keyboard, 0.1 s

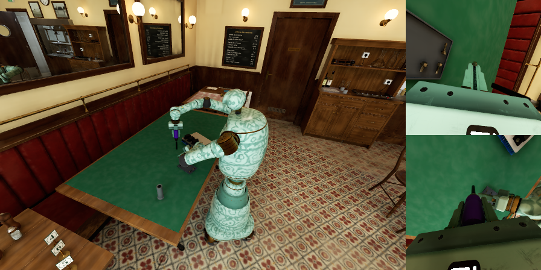R -191 745 1209, 0 100 0, 99 0 14, 37. L -159 923 1156, -82 57 9, -53 -80 27, 4. Base. Camera 996, 2 52 86, 100 -4 0

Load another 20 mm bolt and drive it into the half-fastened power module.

R> x10 L> a1 r1 w4 k5 e3 j3 x3
